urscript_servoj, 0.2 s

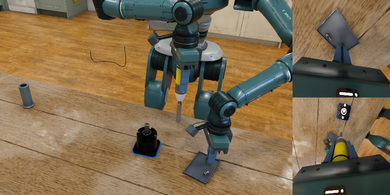R joints 82 -5 -80 70 -101 98 -46, 455 101 271, 0 0 -100, -86 -50 0, 34. L joints 57 40 -86 84 -113 69 -19, 466 220 28, 0 -2 -100, -91 -42 1, 4. Torso joints 465. Base. Camera 1140 262 676, -78 -31 -55, -37 93 1
servoj([1.4388, -0.0946, -1.3925, 1.2194, -1.7596, 1.7026, -0.8063]) # right
rq_move(176) # right
servoj([0.9997, 0.7059, -1.5082, 1.4585, -1.9696, 1.2053, -0.3281]) # left
rq_move(246) # left
set_torso([0.465])
set_base([0.000, 0.000, 0.0000])

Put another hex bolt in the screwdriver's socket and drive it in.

servoj([1.4418, -0.1063, -1.3929, 1.2108, -1.7617, 1.6987, -0.8026]) # right
rq_move(203) # right
servoj([0.9862, 0.7595, -1.4683, 1.5211, -1.9230, 1.1413, -0.3665]) # left
rq_move(255) # left
